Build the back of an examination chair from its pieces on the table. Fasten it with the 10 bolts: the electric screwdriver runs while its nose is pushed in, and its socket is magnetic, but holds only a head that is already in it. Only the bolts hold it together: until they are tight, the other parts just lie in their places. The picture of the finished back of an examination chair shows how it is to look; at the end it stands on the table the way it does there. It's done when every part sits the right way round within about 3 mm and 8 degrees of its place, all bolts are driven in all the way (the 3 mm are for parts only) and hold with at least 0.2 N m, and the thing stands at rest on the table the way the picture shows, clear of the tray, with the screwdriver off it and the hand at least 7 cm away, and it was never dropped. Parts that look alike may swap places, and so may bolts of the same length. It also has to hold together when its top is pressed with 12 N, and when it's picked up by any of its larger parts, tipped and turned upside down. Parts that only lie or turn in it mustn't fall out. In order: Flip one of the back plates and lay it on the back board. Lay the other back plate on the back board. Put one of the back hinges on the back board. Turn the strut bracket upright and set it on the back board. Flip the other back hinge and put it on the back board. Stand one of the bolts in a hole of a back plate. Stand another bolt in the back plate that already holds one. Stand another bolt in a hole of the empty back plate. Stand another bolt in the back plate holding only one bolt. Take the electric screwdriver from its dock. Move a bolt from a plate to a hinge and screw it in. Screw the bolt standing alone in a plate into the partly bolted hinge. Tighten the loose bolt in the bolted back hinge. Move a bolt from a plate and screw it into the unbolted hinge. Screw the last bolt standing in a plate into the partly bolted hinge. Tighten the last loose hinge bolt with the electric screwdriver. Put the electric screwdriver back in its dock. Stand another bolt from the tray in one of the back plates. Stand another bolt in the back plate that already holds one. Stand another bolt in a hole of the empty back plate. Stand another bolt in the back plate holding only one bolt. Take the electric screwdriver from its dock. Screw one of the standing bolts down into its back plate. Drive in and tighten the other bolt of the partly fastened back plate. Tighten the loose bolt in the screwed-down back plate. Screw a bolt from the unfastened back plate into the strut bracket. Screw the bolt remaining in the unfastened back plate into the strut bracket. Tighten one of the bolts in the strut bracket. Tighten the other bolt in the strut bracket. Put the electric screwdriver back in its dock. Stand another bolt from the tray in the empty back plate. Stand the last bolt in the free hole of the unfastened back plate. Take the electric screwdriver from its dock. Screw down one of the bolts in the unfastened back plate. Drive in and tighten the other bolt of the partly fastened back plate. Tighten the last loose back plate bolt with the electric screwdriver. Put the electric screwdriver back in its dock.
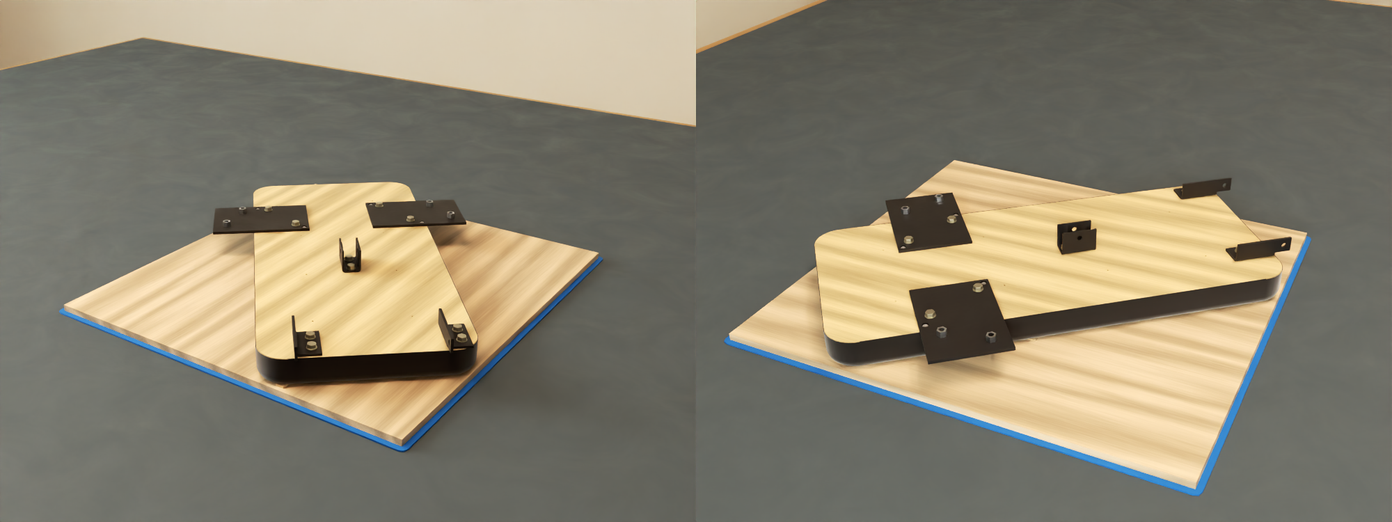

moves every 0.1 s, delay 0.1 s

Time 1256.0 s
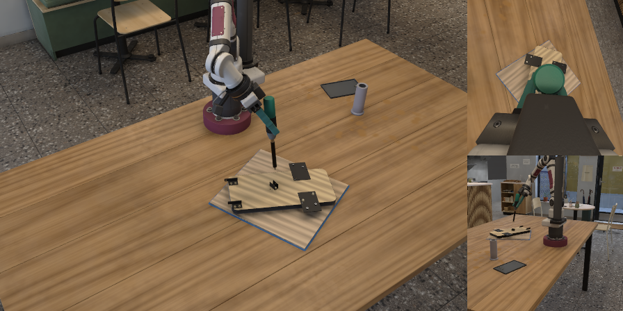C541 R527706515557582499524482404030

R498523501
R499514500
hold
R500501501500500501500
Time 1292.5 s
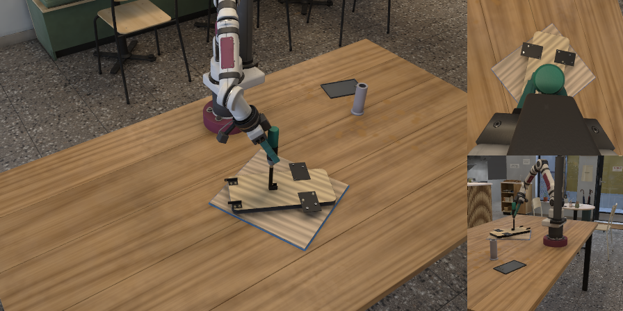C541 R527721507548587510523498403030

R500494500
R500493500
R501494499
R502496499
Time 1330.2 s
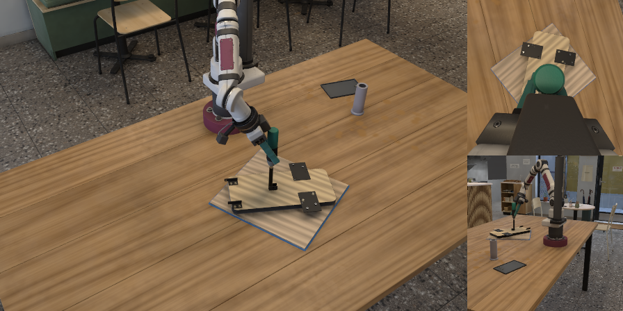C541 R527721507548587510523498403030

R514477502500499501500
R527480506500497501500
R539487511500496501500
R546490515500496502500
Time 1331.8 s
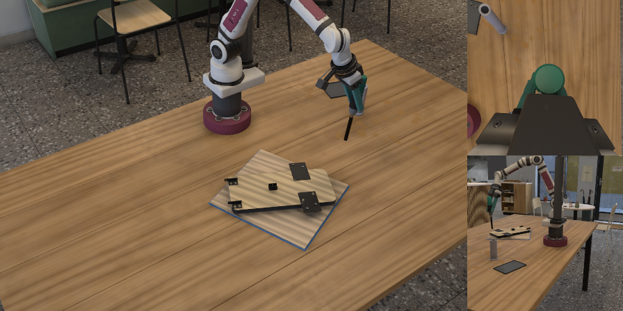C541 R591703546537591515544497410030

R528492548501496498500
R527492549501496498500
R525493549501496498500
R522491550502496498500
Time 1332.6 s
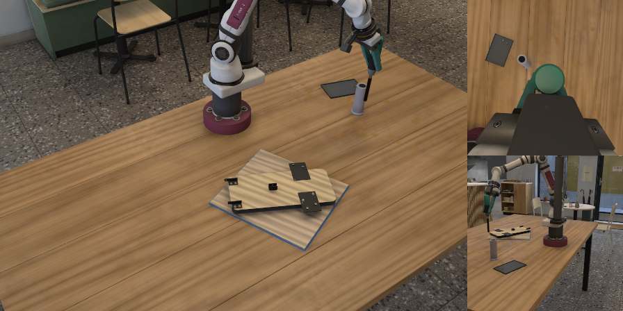C541 R610696586539590520553496415030

R505493549503496498500
R503497543502496498500
R502502535502497498500
R501506524
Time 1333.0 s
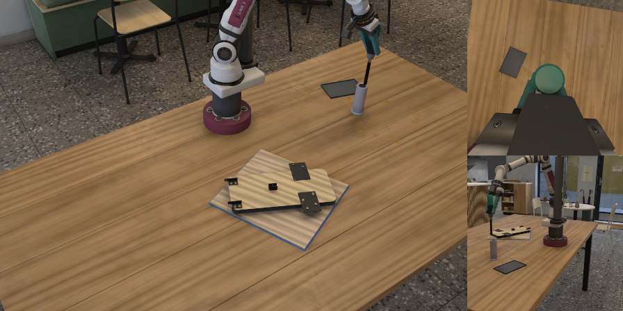C541 R613694607540588524557497418030

R501507512
R500505504501499500500
hold
R500500500
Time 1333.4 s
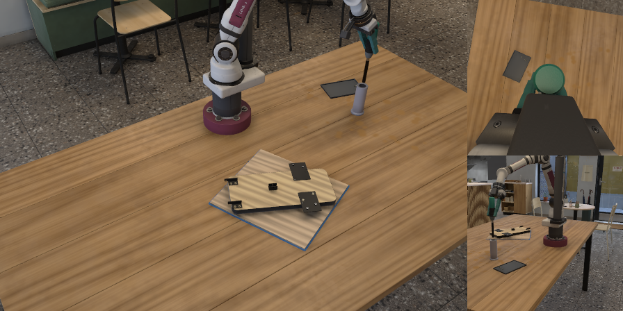C541 R614697613540587527559498419030

R500500500
hold
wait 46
R500501500
R499505500
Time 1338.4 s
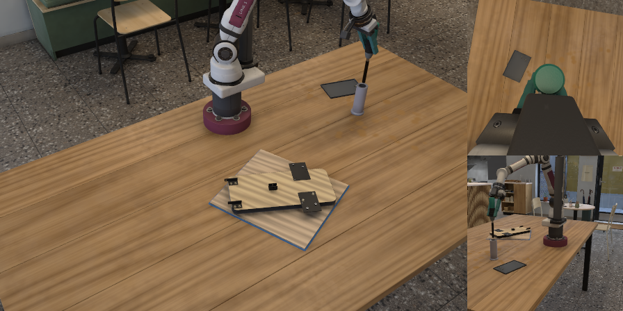C541 R614697613540587527559498419030

R499509501
R500511501
R500511500
R499511499
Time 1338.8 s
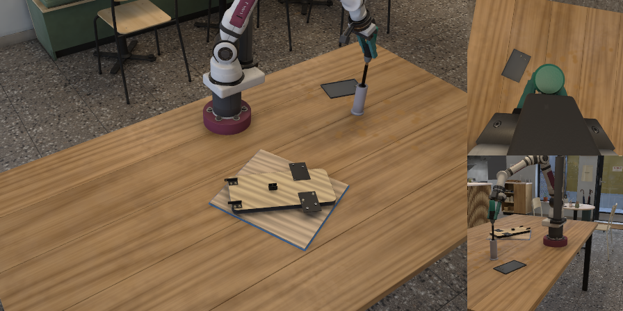C541 R614701614540587527559498419030

R499513499
R499515499
R500519500
R499524501
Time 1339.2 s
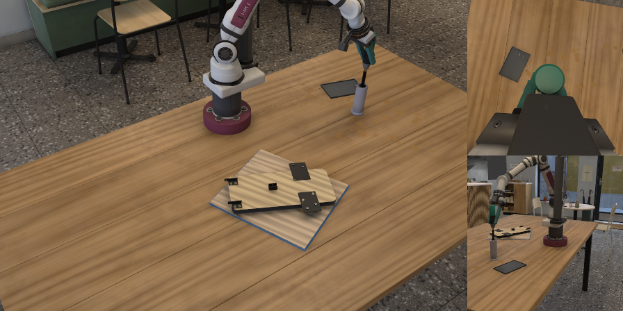C541 R614708613540587527559498419030

R499528502
R499528501
R499525500
R500521499
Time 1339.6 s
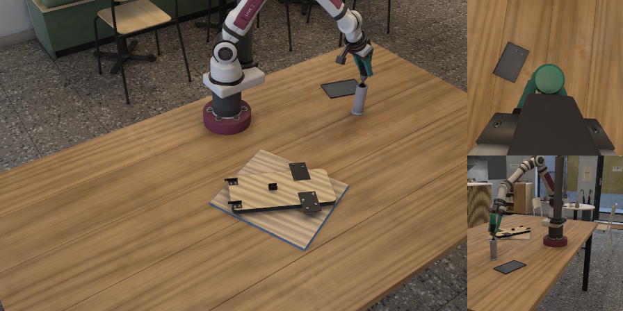C541 R613720614540587527559498419030

R500515498
R500510499
R500505499
hold
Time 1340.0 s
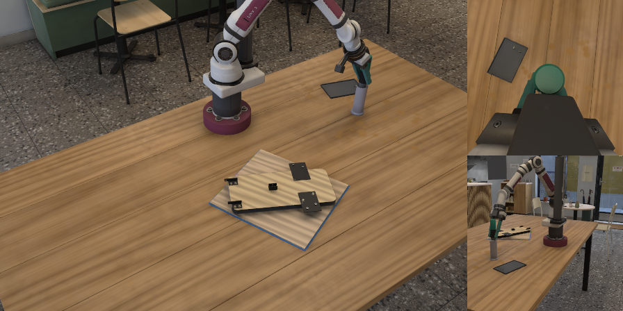C541 R613726614540587527559498419030

R500500500
hold
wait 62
R500500500501500500525
hold
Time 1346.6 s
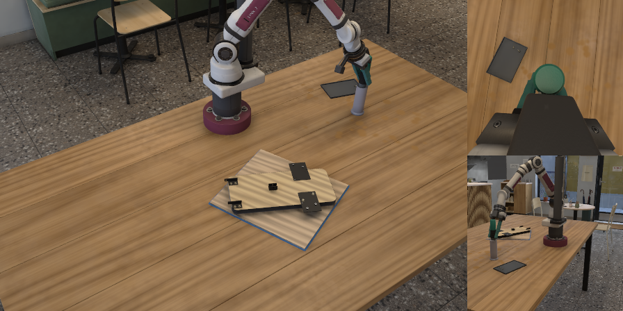C541 R614727613540587527559498419030

hold
hold
hold
R497499498
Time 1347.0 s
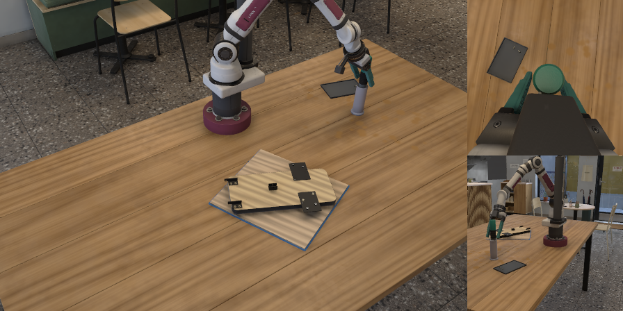C541 R614727613540587528559499419055

R493498494
R487497489
R480496484500500500460
R475489481500500500460
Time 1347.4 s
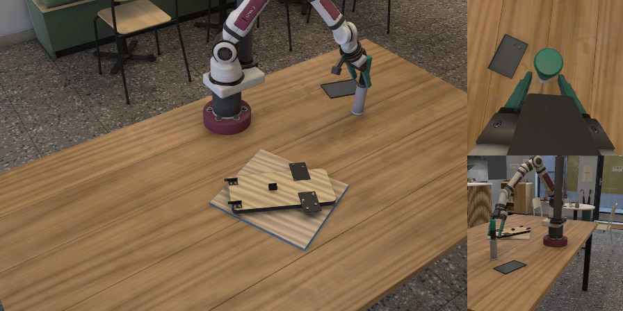C541 R609726610541587528559498419055

R473480480500499500460
R480467486501497500469
R490456496502495501500
R499451504501494502500
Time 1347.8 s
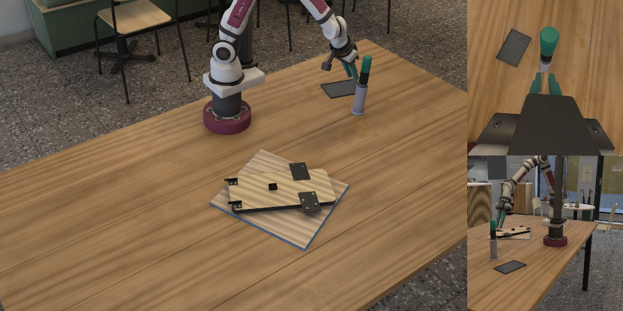C541 R600714603541586530561499421015

R504451509499493503500
R509462516497489505500
R515478523497486506500
R518493528497485506500
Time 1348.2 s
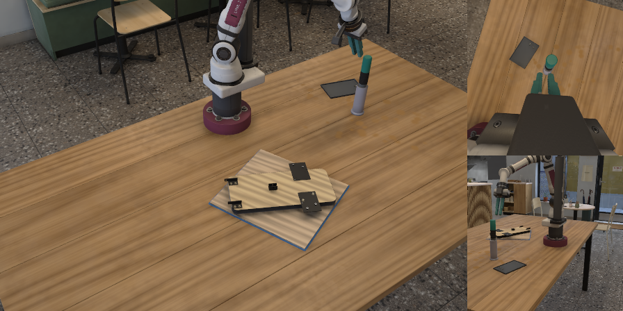C541 R603696608532589533571501430011

R518504531496484505500
R516510533496484505500
R513513532495484506500
R511516531493485506500
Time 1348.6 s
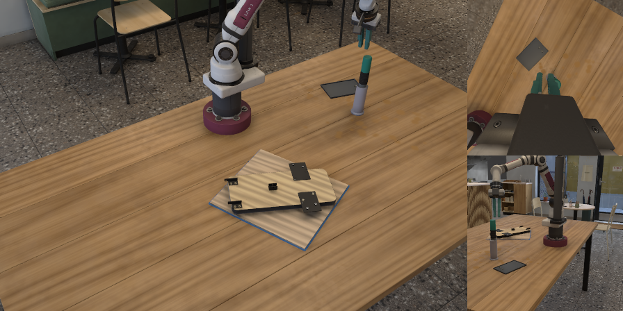C541 R610698622515593532585504448011

R510518530492486505500
R510519529491487504500
R511520528489488503500
R510520527487489503500
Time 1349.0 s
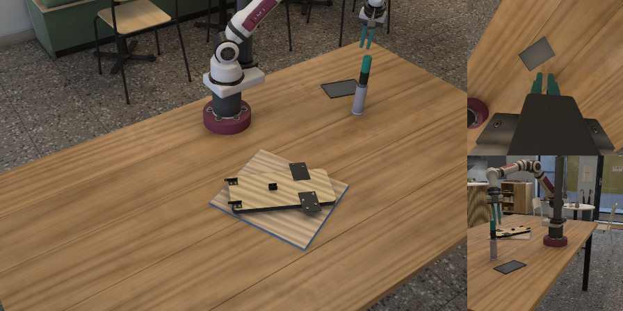C541 R615705635501598521594506467011

R509521525486490502500
R508527524486492500500
R508535524487494499500
R507543518490496498500
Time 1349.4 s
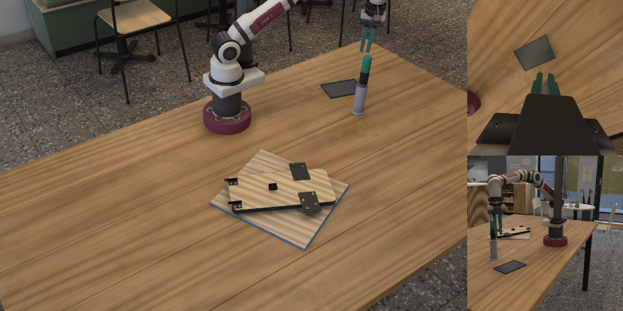C541 R619714644497600502598504478011

R505548511493498498500
R503549506495499498500
R500547504
R498540502499499499500
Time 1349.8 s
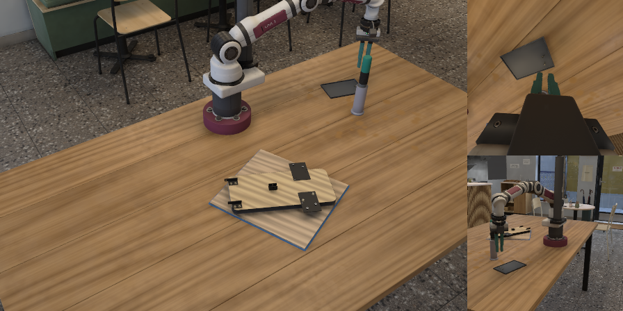C541 R621733650498599489598500482011

R498531502
R499522501
R500515500
R500508500
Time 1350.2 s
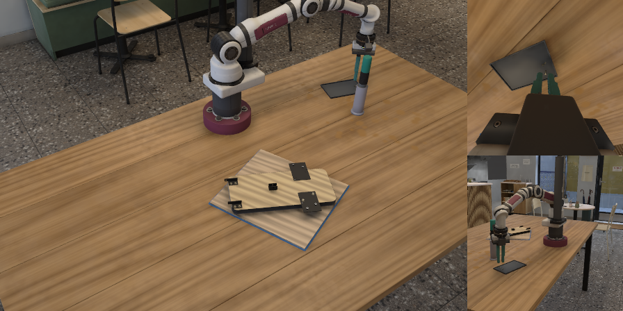C541 R620748651499599488599499483011

hold
hold
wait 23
R500501499
R501503497
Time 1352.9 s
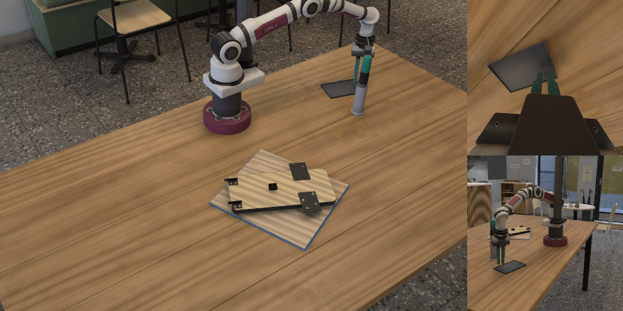C541 R620750651499599488599499483011

R500505493
R499508489500499500500
R499510489500498499500
R500512492
